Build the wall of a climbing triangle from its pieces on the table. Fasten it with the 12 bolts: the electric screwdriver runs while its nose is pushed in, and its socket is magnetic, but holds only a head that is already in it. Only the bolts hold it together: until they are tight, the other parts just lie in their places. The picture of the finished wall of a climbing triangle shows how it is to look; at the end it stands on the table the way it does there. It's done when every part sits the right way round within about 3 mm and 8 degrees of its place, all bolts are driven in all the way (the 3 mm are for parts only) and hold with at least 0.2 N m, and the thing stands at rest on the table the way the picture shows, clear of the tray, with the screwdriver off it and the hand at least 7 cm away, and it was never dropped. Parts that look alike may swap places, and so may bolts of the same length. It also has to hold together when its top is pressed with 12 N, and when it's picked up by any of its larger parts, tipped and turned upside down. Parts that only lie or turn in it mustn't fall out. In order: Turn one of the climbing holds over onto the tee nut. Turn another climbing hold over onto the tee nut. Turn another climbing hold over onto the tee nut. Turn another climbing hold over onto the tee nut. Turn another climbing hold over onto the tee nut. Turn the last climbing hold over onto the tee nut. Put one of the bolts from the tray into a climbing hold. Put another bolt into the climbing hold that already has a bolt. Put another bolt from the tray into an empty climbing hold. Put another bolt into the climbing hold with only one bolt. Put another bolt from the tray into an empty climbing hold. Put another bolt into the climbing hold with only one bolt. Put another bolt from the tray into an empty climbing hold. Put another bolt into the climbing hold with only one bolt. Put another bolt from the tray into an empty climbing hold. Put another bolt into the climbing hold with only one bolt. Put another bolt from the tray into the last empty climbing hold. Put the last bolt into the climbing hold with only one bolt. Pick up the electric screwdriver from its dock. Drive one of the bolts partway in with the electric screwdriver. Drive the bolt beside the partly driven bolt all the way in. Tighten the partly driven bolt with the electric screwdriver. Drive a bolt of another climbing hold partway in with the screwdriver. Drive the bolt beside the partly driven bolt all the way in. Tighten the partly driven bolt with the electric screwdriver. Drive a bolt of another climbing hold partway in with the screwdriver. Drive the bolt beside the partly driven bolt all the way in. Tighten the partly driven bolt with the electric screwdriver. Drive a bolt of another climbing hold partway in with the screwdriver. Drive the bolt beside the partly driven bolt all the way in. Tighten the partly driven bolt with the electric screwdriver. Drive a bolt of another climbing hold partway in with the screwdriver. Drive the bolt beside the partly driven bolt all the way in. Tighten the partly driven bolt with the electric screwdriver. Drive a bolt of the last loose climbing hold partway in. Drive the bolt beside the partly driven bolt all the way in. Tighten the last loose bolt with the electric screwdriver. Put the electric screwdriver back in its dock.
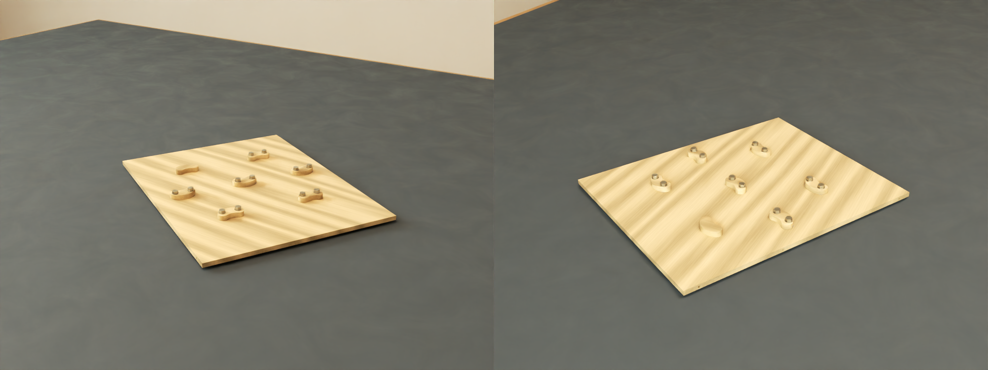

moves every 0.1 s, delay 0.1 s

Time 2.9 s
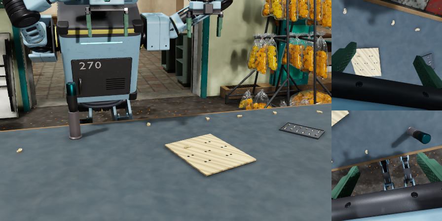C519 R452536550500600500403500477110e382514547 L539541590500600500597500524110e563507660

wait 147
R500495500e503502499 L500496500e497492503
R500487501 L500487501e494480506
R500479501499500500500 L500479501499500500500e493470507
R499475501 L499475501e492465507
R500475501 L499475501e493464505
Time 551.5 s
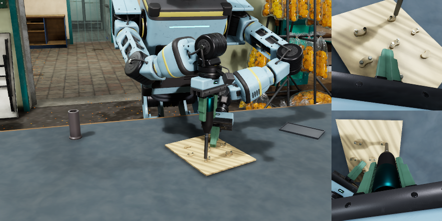C519 R532591494499600500428500431035e481563545 L541625519477556421404500528000e621562582

hold
hold
hold
hold
R500499499
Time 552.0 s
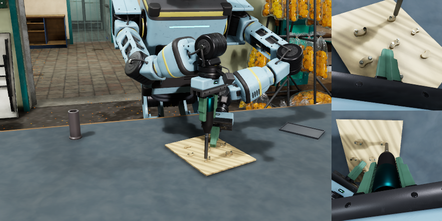C519 R532591494500600501428500431035e481563545 L541625519477556421404500528000e621562582

hold
hold
hold
hold
hold
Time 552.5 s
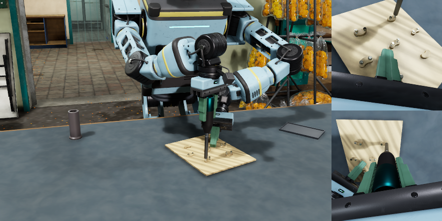C519 R532591494500600501428500431035e481562545 L541625519477556421404500528000e621562582

R500500500
R500503500
R500505499
R500505499
R500506500 L501507501
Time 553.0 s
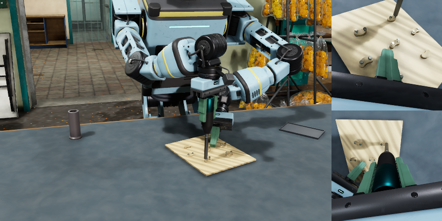C519 R532591494499600501428500431035e481563545 L541625519477556421404500528000e621562582

hold
R500505499
hold
R500505499
hold
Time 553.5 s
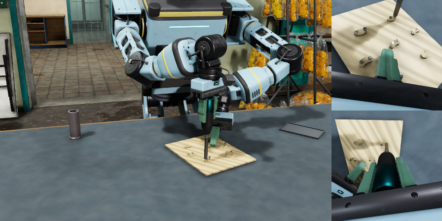C519 R532592494499600501428500431035e481563545 L541625519477556420404500528000e621562582

hold
R500506499
hold
hold
hold
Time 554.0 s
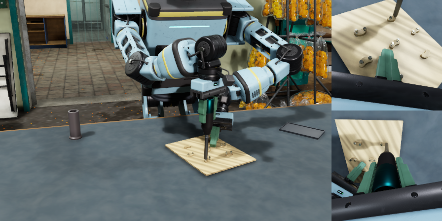C519 R532592494499600501428500431035e481563545 L541625519477556420404500528000e621562582

hold
hold
Re504508504
hold
R500505500
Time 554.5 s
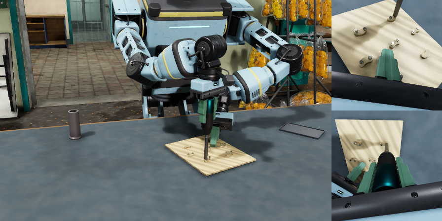C519 R532592494499600501428500431035e482564545 L541625519477556420404500528000e621562582

hold
R500502499
R500499499e497496498
R500495499 L501506501
R500491499e495491495 L501506501
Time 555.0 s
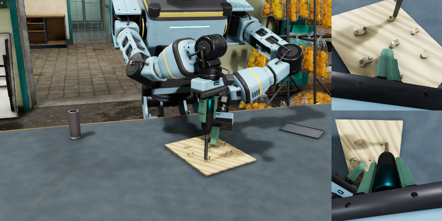C519 R532592494499600500428500431035e482564545 L541625519477556420404500528000e622562582

R503487499
R505489499e501488496
R505494499
Re498494498
R501499499 L501507501
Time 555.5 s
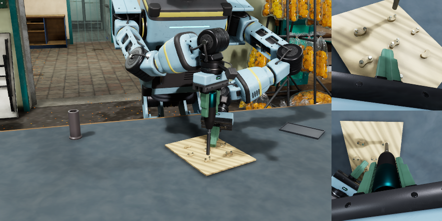C519 R534587494500600501428500431035e481559543 L541625519477556421404500528000e622562582

hold
hold
hold
hold
hold
hold
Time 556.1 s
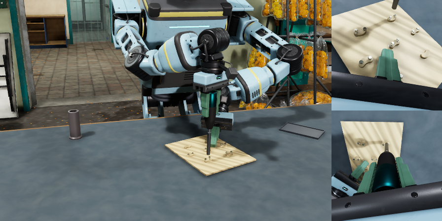C519 R534587494500600501428500431035e481558543 L541625519477556420404500528000e621562582

hold
hold
hold
hold
hold
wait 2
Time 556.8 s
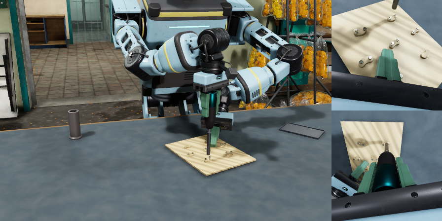C519 R534587494500600501428500431035e481558543 L541625519477556420404500528000e621562582

R500500500
R501501502
R502503504
R503504505
R504504505 L501506501
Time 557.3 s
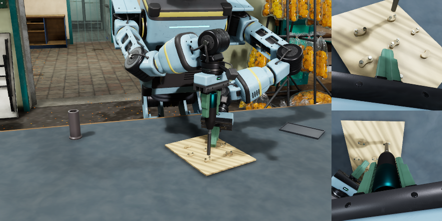C519 R534588495500600500428500431035e481559543 L541625519477556420404500528000e621562582

R503502504
R502501503
R501501501
R500502500
R500503500
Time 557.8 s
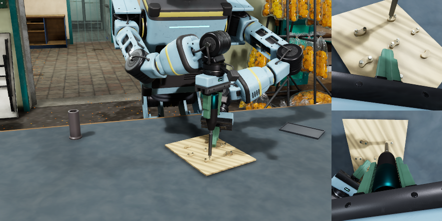C519 R535590497500600501428500431035e481561544 L541625519477556421404500528000e621562582

R500503500
hold
R500501499
hold
hold
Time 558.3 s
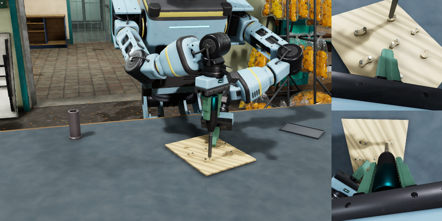C519 R535591497500600501428500431035e481561544 L541625519477556421404500528000e621562582

hold
hold
Re504506504
hold
hold
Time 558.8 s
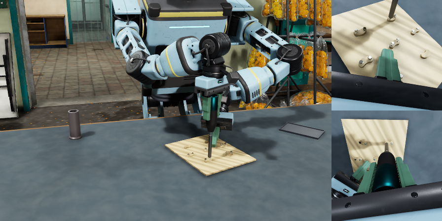C519 R535591496500600500428500431035e482563545 L541625519477556421404500528000e622562582

hold
R500498500
hold
R501498499
hold
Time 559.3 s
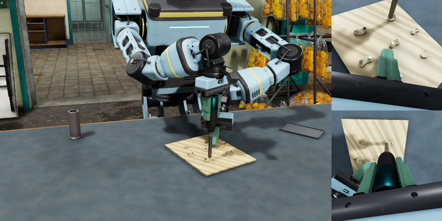C519 R535591496500600500428500431035e482563545 L541625519477556421404500528000e622562582

R500498499
hold
R500500499
hold
hold
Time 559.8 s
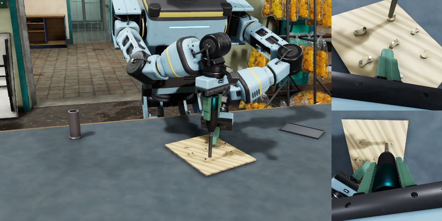C519 R535591496500600501428500431035e483562545 L541625519477556421404500528000e622562582

hold
hold
hold
R500502499
R500504499
R500505500
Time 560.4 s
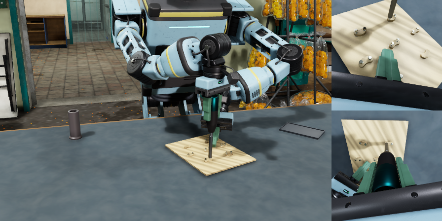C519 R535591496500600501428500431035e483562545 L541625519477556421404500528000e622562582

R500506500
hold
hold
hold
hold
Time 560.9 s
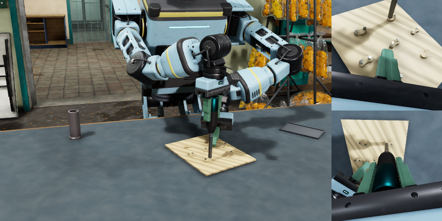C519 R535592496499600500428500431035e483563545 L541625519477556421404500528000e622562582

hold
R500505499
hold
hold
hold
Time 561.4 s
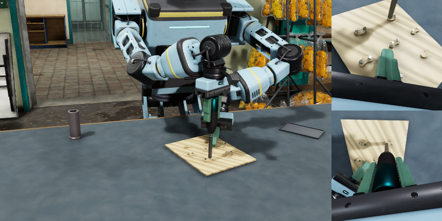C519 R535592496499600500428500431035e483563545 L541625519477556421404500528000e622562582

hold
hold
hold
hold
hold
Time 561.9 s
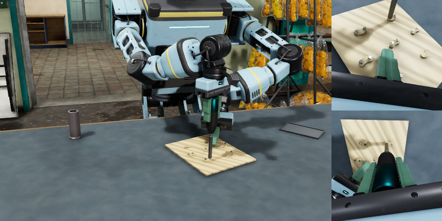C519 R535592496499600501428500431035e483563545 L541625519477556421404500528000e622562582

Re506508507
hold
hold
R500505499 L501507500
hold
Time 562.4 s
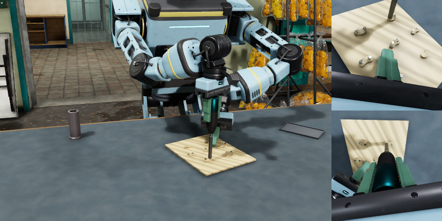C519 R535592496499600500428500431035e484564546 L541625519477556421404500528000e621562582

hold
R500505499
hold
R500506500
hold
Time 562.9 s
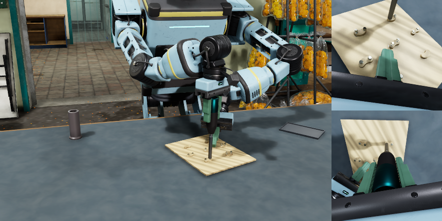C519 R535592496499600500428500431035e485564546 L541625519477556420404500528000e621562582

R500505499
hold
R500505499
hold
hold
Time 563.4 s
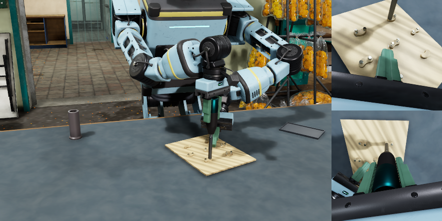C519 R535592496499600500428500431035e484564547 L541625519477556420404500528000e621562582

R500506499
hold
hold
hold
hold
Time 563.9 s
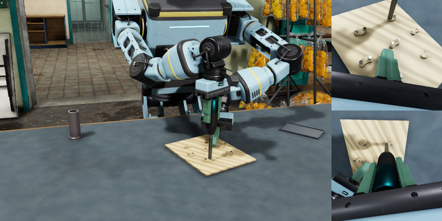C519 R535593496499600501428500431035e484564547 L541625519477556420404500528000e621562582

hold
R500506500
hold
R500505499
R500505499
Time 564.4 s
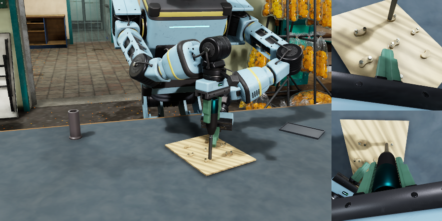C519 R535593496499600500428500431035e484565547 L541625519477556420404500528000e621562582

hold
hold
hold
hold
hold
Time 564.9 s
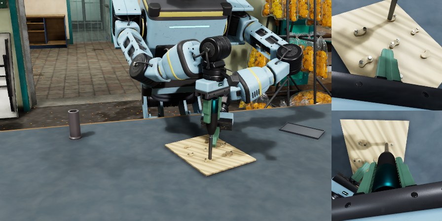C519 R535593496499600500428500431035e484565547 L541625519477556420404500528000e621562582

hold
Re502506504
hold
R500506499
hold
R500505499
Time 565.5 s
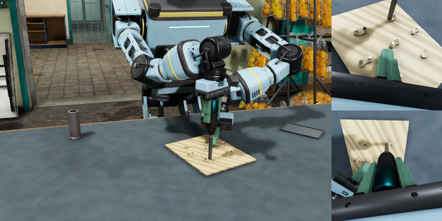C519 R535593496499600500428500431035e485565547 L541625519477556420404500528000e621562582

R500502500
R500498500e494497497
R500494500e491492494 L502506501
R499490499
R497487498e494489494
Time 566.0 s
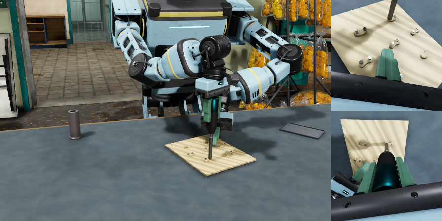C519 R535592496500600501428500431035e483563545 L541625519477556421404500528000e622562582

R495492497
R492498495e490495495
R492501495 L500507501
R494501496e492498497
hold
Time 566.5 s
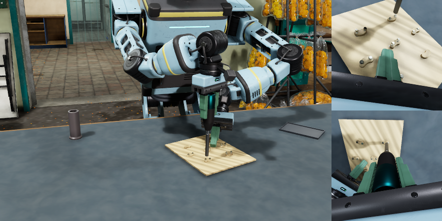C519 R532589494499600500428500431035e479560543 L541625519477556421404500528000e622562582

R500500499
L502506501
hold
hold
hold
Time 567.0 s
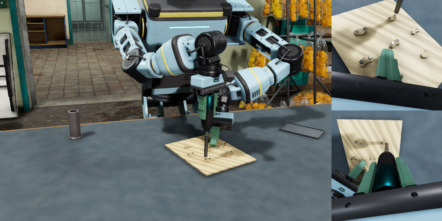C519 R532589494500600501428500431035e479560543 L541625519477556421404500528000e622562582

R500500500
R500503500
R500505499
R500505499
R500505500
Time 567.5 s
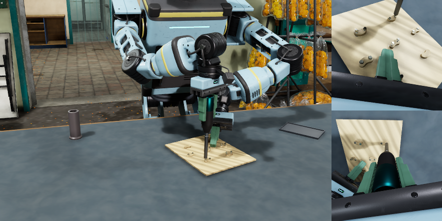C519 R532591494500600501428500431035e478561543 L541625519477556421404500528000e622562582

R500506500
R500507500
hold
L501507500
R500504499
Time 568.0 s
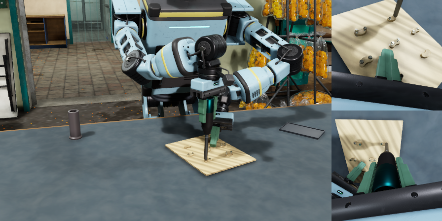C519 R532592494499600500428500431035e478562543 L541625519477556421404500528000e622562582

R500505499
hold
hold
R500505499
hold
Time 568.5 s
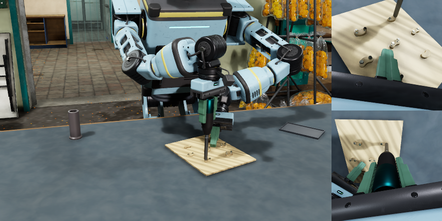C519 R532592494499600500428500431035e478562543 L541625519477556420404500528000e622562582

R499505499
hold
R500506500
hold
hold
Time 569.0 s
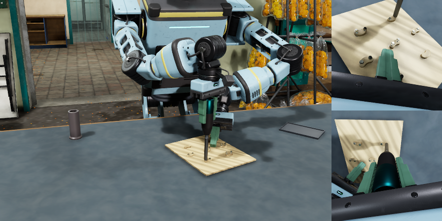C519 R532593494499600500428500431035e478562543 L541625519477556420404500528000e622562582

hold
R500505499
R500506499
hold
hold
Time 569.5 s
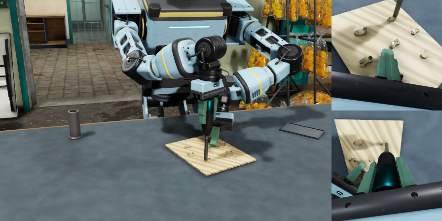C519 R532593494499600500428500431035e478562543 L541625519477556420404500528000e622562582

hold
hold
hold
R499506499
hold
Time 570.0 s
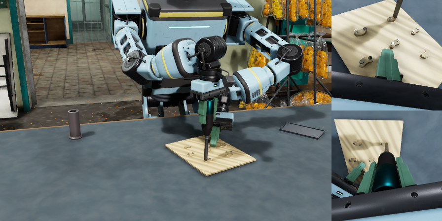C519 R532593494499600500428500431035e478562543 L541625519477556420404500528000e622562582

hold
hold
hold
hold
hold
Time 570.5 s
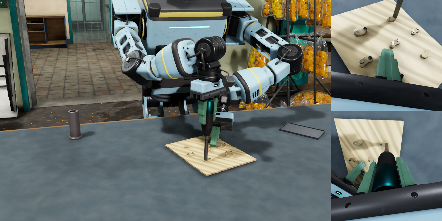C519 R532593494500600500428500430035e478562543 L541625519477556420404500528000e622562582

Re512513510
hold
R500506500
hold
hold
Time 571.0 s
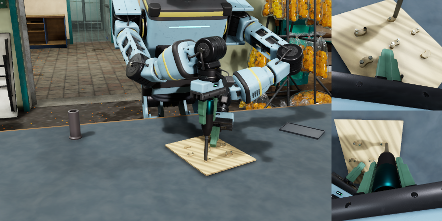C519 R532593494500600500428500431035e481565546 L541625519477556420404500528000e622562582

R500503499
R500500500
R500495500
R500491500e494492495 L501506501
R500485502e490486492
